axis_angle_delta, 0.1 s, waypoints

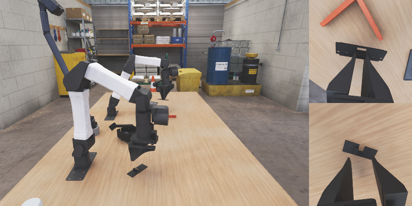R 285 -336 67, 0 1 -100, 17 99 1, 40. L 437 340 119, 11 -6 -99, -68 72 -11, 17. Camera 368 -1014 498, 0 96 -30, 100 -1 -1

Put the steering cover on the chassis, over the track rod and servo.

right position: 0.1 0.0 0.0; rotation: -0.13 0.98 -0.17 0.6
left position: 0.0 -6.1 0.2; rotation: -0.38 0.90 0.21 0.4; gripper: 1.4
